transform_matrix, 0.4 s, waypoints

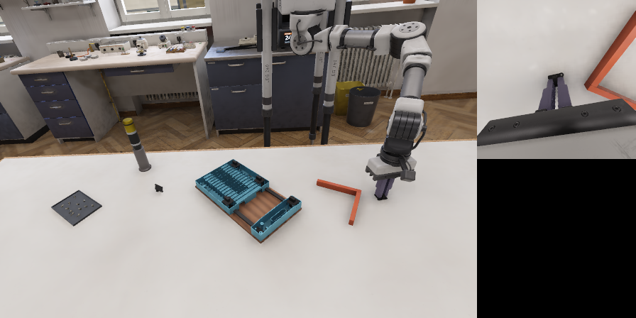R 793 156 19, 0 0 -100, 20 -98 0, 7. Base. Camera 1367 -194 573, -81 -9 -58, -5 100 -8
matrix: 0.980 0.198 0.001 0.793 0.198 -0.980 -0.003 0.156 0.001 0.003 -1.000 0.019; gripper: 0.007
base: 0.000 0.000 0.000

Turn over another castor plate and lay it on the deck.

matrix: 0.995 0.099 -0.003 0.791 0.099 -0.995 0.002 0.125 -0.003 -0.002 -1.000 0.057; gripper: 0.000
